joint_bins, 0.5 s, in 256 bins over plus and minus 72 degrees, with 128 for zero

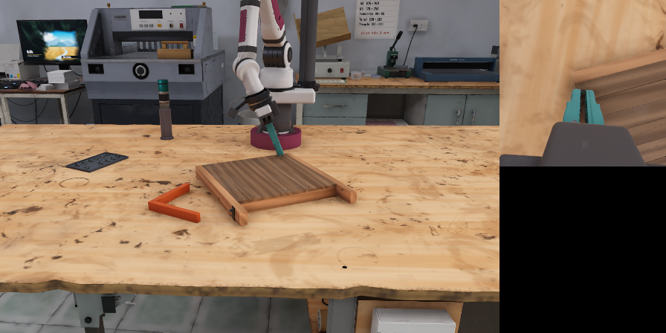R joints 20 28 140 38 33 -169, 233 5 46, -2 37 -93, 99 10 2, 6. Camera 1349 -32 384, -94 -4 -33, -4 100 -1

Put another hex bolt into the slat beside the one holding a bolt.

129 119 129 116 133 138 39
